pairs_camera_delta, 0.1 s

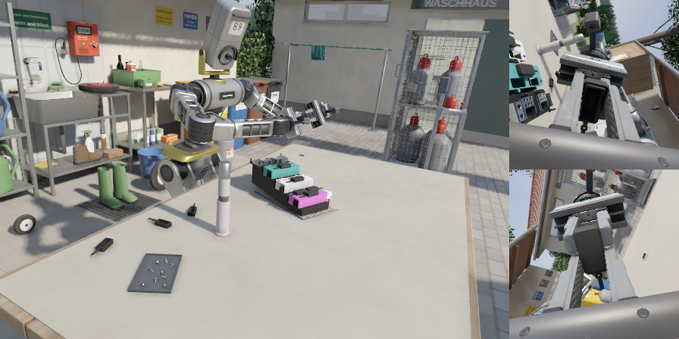R 185 -203 1419, 51 -24 83, 37 93 4, 25. L 213 -215 1420, -50 26 -83, -38 -92 -6, 25. Base. Camera 526, 7 -94 -32

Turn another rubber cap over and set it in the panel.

R: position x=+0 y=+0 z=+0 rotation rx=+0.0 ry=+0.0 rz=+0.0 grip=-25 | L: position x=+0 y=+0 z=+0 rotation rx=+0.0 ry=+0.0 rz=+0.1 grip=+20 | base forward=+0 left=+0 turn_left=+0.0
